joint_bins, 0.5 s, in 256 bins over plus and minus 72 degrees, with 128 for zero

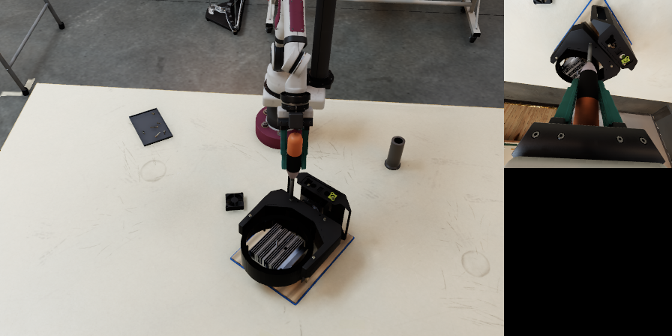R joints -6 -3 125 -10 35 -7, 379 40 253, 46 4 -89, -9 100 0, 35. Camera 1338 30 1267, -68 -6 -73, -9 100 0

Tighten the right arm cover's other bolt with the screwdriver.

130 127 124 128 134 123 80
